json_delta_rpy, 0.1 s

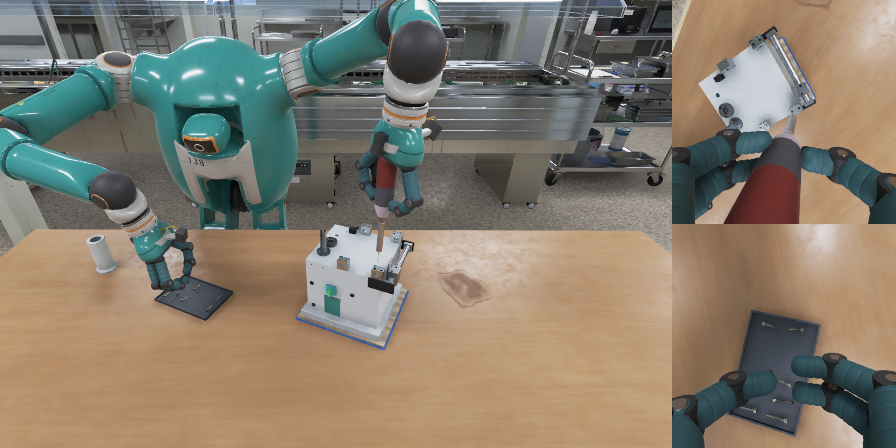R 448 1 78, -7 33 -94, 98 -14 -12, 11, tips 0 -14 129, 12 14 130, -12 13 130. L 526 401 308, -13 -8 -99, 83 53 -16, 21, tips 0 19 129, 12 -17 130, -12 -21 130. Base. Camera 1057 322 607, -84 0 -54, 0 100 0

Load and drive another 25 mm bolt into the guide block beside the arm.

{"right": {"position": {"x": -5.2, "y": -16.4, "z": -8.5}, "rotation": {"roll": -6.3, "pitch": -1.9, "yaw": 2.7}, "grip": 0.10}, "left": {"position": {"x": -0.1, "y": 0.6, "z": -3.3}, "rotation": {"roll": 0.0, "pitch": -0.3, "yaw": 0.3}, "grip": 0.05}}
